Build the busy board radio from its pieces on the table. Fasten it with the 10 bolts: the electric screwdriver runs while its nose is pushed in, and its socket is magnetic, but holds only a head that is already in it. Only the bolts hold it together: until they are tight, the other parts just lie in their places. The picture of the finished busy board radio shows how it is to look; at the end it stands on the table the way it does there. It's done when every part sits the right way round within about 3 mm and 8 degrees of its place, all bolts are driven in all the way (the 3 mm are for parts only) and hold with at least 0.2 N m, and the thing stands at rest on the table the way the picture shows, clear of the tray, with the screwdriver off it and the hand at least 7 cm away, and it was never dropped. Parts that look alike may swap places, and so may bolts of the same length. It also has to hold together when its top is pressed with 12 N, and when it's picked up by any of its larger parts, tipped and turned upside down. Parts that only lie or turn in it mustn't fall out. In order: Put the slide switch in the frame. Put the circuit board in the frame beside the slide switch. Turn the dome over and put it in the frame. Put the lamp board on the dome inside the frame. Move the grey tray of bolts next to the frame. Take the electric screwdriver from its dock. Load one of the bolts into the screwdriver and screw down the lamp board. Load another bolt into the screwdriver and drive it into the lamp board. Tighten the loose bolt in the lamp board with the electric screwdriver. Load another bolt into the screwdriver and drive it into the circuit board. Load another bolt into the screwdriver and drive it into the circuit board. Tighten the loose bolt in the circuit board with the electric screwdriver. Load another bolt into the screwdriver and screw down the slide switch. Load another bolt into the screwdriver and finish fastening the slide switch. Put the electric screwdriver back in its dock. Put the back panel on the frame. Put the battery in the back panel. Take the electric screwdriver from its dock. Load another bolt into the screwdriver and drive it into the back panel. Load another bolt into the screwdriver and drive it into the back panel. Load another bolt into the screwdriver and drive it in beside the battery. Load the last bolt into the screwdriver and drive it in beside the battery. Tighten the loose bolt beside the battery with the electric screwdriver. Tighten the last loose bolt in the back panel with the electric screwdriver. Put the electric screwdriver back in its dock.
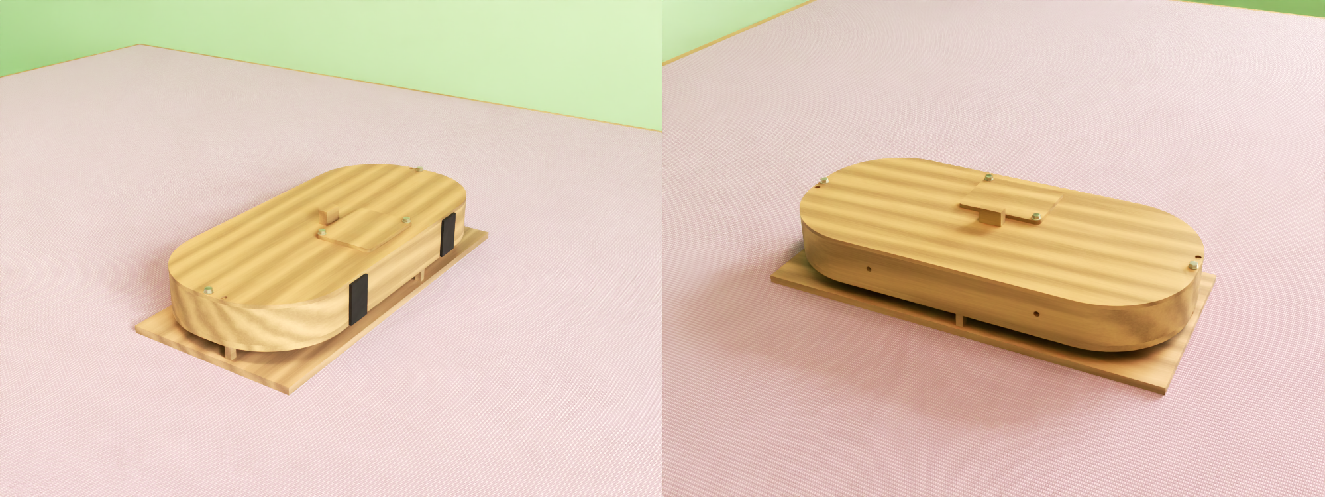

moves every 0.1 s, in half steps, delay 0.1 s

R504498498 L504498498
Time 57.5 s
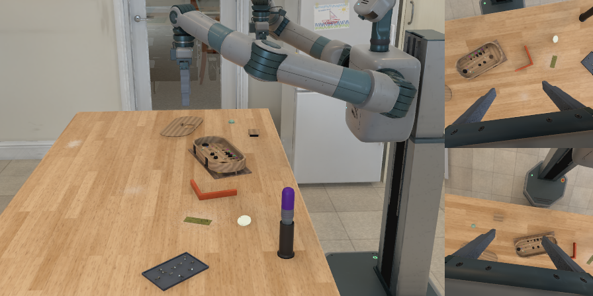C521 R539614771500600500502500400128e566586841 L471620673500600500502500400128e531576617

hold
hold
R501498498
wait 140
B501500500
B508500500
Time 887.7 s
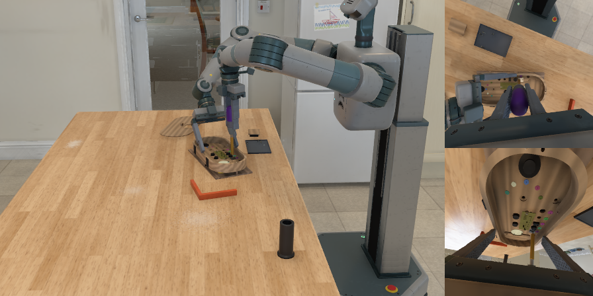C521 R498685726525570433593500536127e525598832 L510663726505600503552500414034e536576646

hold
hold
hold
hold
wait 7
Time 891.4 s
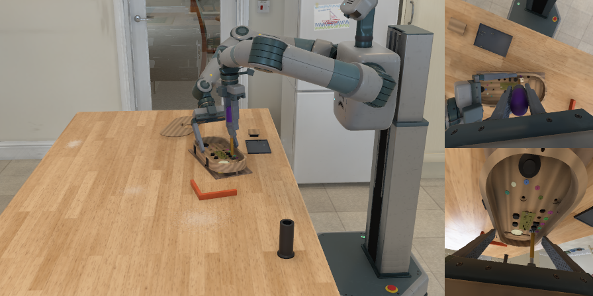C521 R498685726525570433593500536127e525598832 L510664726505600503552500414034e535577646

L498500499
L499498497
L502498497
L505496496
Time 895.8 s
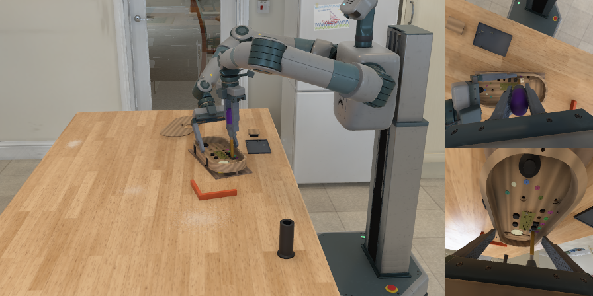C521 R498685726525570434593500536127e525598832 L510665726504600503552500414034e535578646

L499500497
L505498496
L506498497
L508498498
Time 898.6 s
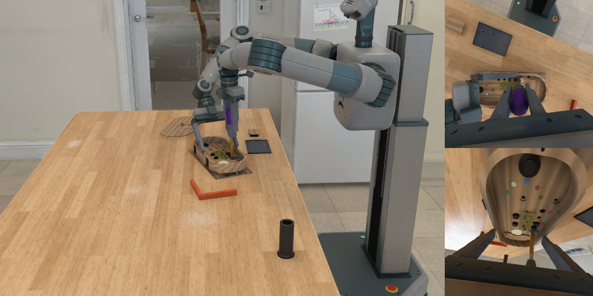C521 R498685726525570434593500536127e525598832 L510666726505600502552500414034e535579646

L504502500
L503504499
L503506499
L502508501
hold
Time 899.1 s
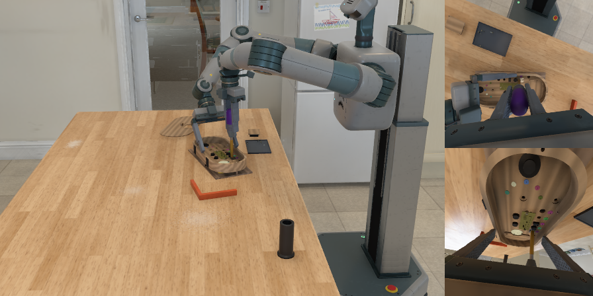C521 R498685726525570434593500536127e525598832 L510666726504600503552500414034e535579646

hold
L503506499
hold
hold
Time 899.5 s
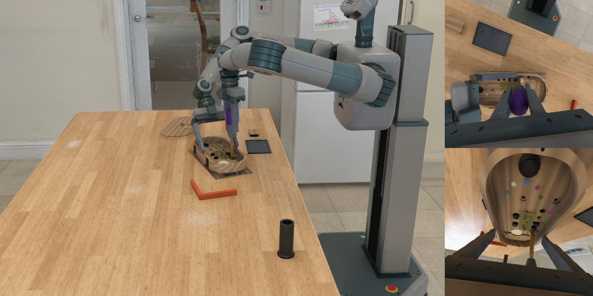C521 R498685726525570434593500536127e525598832 L510666726504600502552500414034e535579646

hold
hold
L502506501
hold
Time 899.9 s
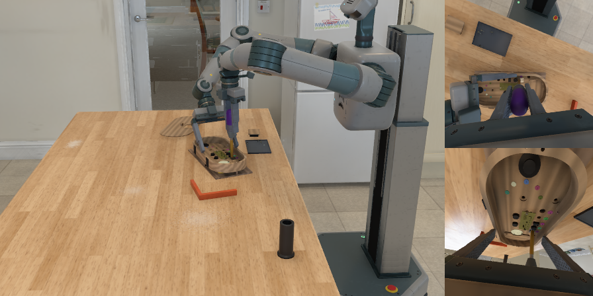C521 R498685726525570434593500536127e525598832 L510667726504600503552500414034e535579646

hold
L503506499
hold
L503508499
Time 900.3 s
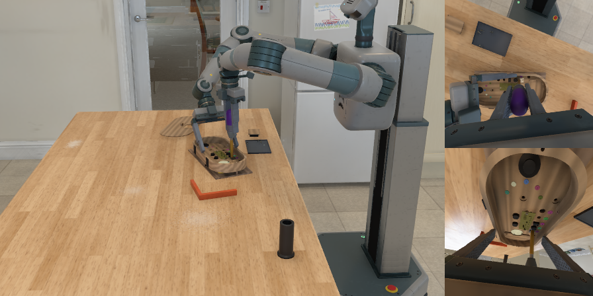C521 R498685726525570434593500536127e525598832 L510667726504600502552500414034e535579646

hold
hold
hold
hold
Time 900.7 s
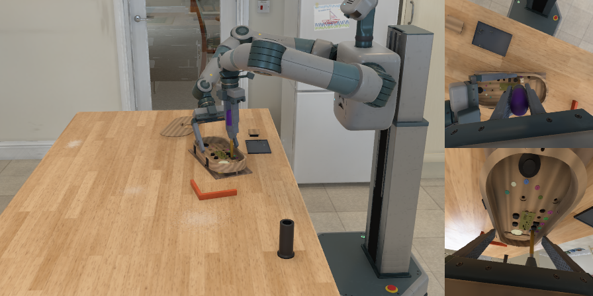C521 R498685726525570434593500536127e525598832 L510667726504600502552500414034e535579646

L500506500
hold
L502508501
L502508501
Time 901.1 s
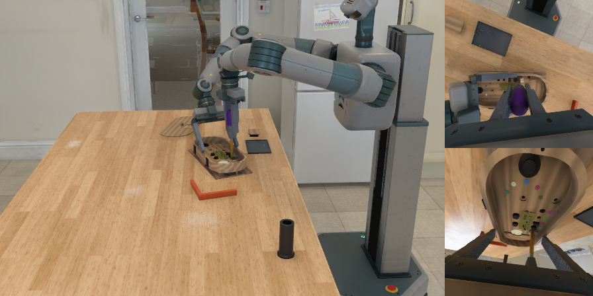C521 R498685726525570434593500536127e525598832 L510667726505600502552500414034e534580646

hold
L502496501
hold
hold
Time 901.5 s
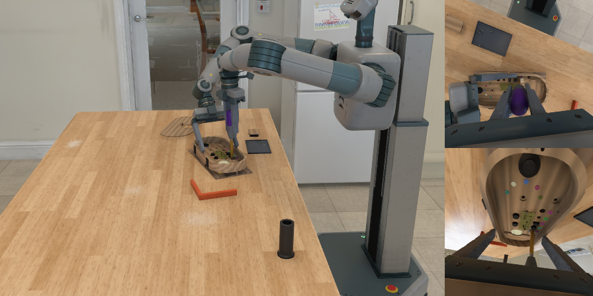C521 R498685726525570434593500536127e525598832 L510667726504600502552500414034e534580647

hold
hold
hold
hold
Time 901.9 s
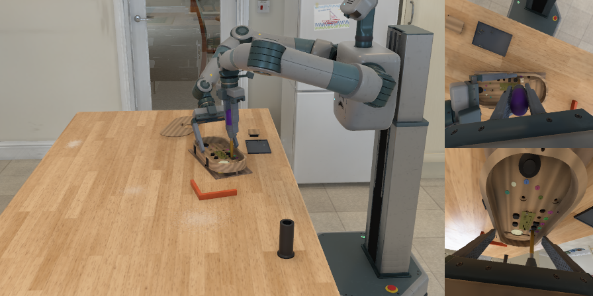C521 R498685726525570434593500536127e525598832 L510667726504600502552500414034e534579647

hold
L502500501
L503498499
L503496499
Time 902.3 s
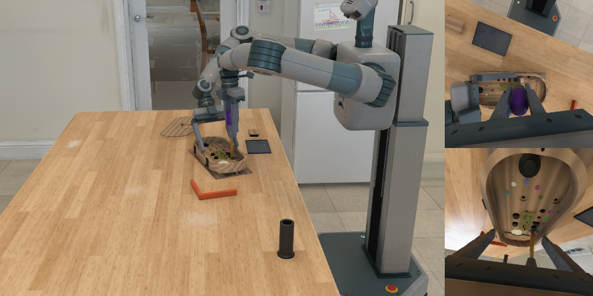C521 R498685726525570434593500536127e525598832 L510667726504600502552500414034e534579647

hold
hold
L502498501
hold
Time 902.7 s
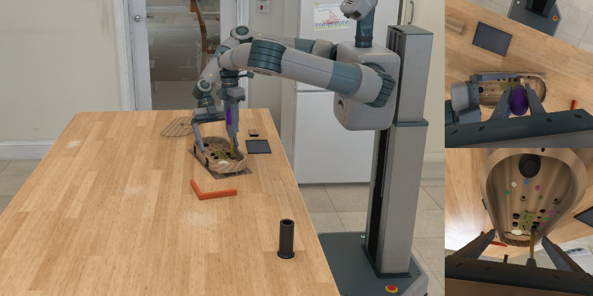C521 R498685726525570434593500536127e525598832 L510666726504600502552500414034e535579646

hold
hold
hold
hold
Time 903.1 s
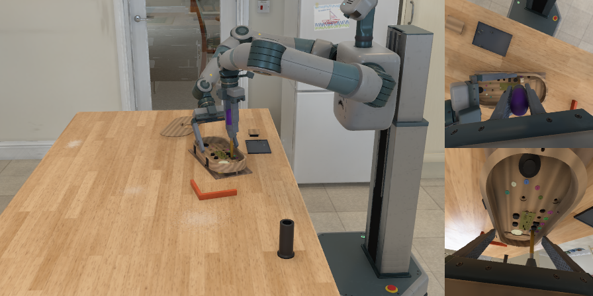C521 R498685726525570434593500536127e525598832 L510666726504600502552500414034e535579646

hold
hold
hold
hold
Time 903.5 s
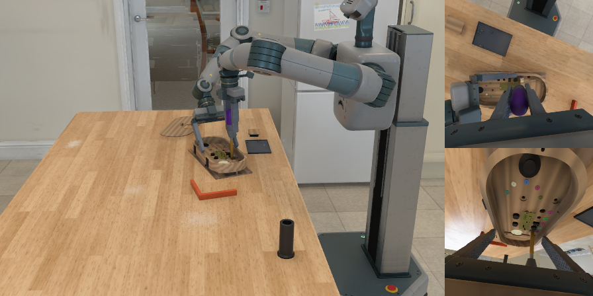C521 R498685726525570434593500536127e525598832 L510666726504600502552500414034e535579646

hold
L502500501
L502504501
L502508501
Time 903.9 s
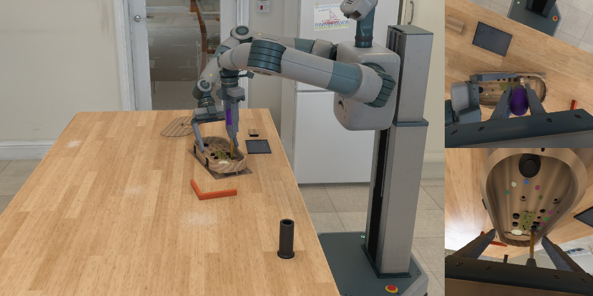C521 R498685726525570434593500536127e525598832 L510666726504600502552500414034e535579646

L502510501
L502510501
hold
hold
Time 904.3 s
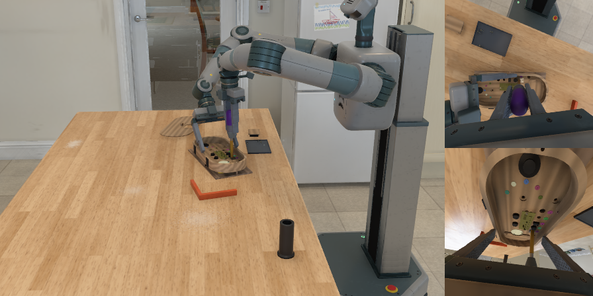C521 R498685726525570434593500536127e525598832 L510667726504600502552499414034e534580647

L503506499
hold
L503506499
hold
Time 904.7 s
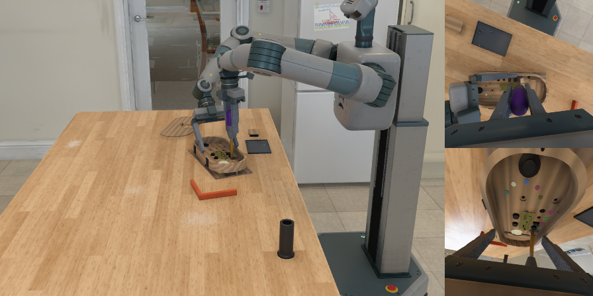C521 R498685726525570434593500536127e525598832 L510667726504600502552500414034e534580646

L503506499
hold
hold
hold
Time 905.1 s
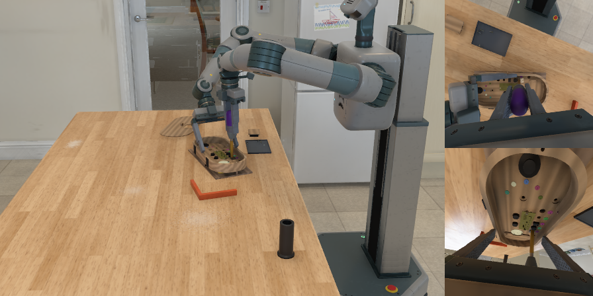C521 R498685726525570434593500536127e525598832 L510667726504600502552500414034e534580646

L502508501
hold
hold
hold
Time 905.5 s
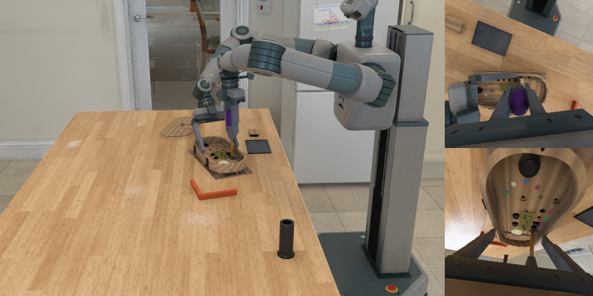C521 R498685726525570434593500536127e525598832 L510668726504600502552500415034e534580646

hold
hold
hold
hold
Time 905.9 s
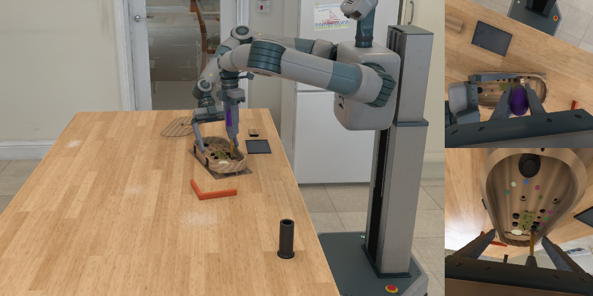C521 R498685726525570434593500536127e525598832 L510668726504600502552499415034e534580647

hold
L503508499
hold
hold
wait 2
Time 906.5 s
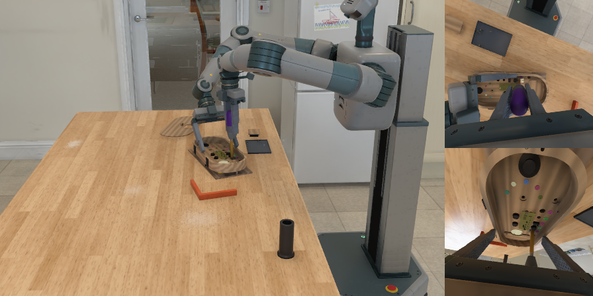C521 R498685726525570434593500536127e525598832 L510668726504600502552500414034e534580646

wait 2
L501510498
L501506498
L501502498
L503498499
L503498499
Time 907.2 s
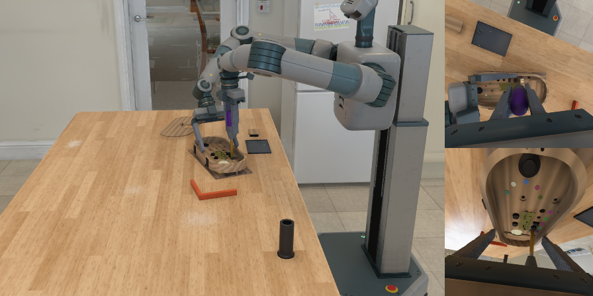C521 R498685726525570434593500536127e525598832 L510668726505600502552500414034e534580646

hold
L502506501
L502510501
L500512500
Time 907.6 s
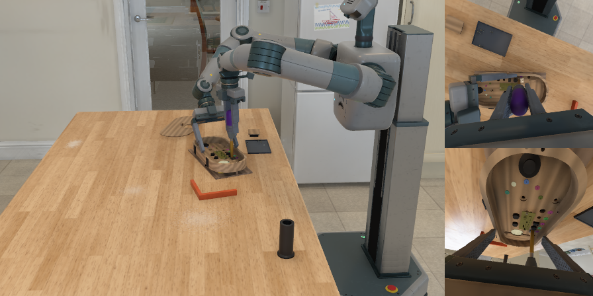C521 R498685726525570434593500536127e525598832 L510667726504600502552500414034e534580646

hold
L500510500
hold
hold
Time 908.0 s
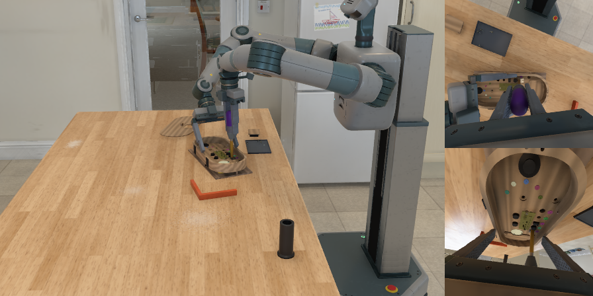C521 R498684726525570434593500536127e525598832 L510668726505600502552499414034e534580646

L502508501
L502504501
L502500501
L502498501
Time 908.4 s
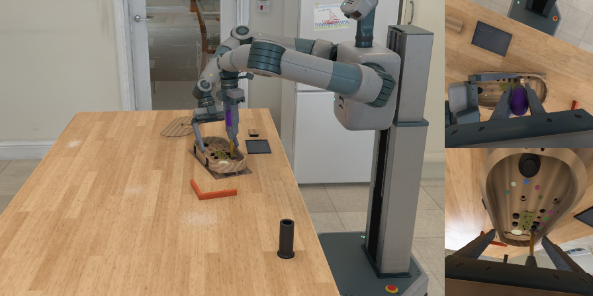C521 R498685726525570434593500536127e525598832 L510668726505600502552499414034e534580647

hold
L503500499
hold
hold
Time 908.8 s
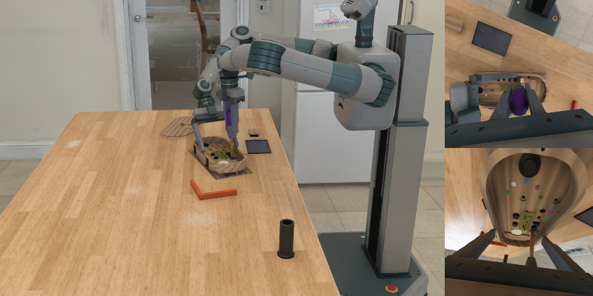C521 R498685726525570434593500536127e525598832 L510667726505600502552499414034e534580647

hold
hold
hold
hold
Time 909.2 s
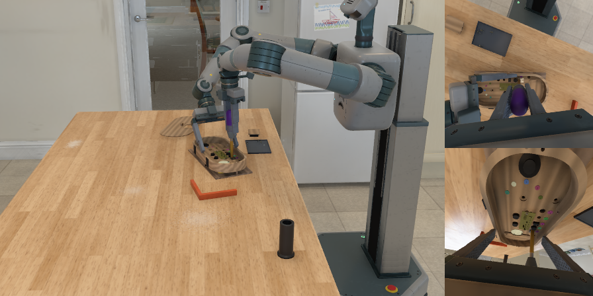C521 R498685726525570434593500536127e525598832 L510667726504600502552500414034e534580646

hold
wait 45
L502502501
L502498501
L503492499
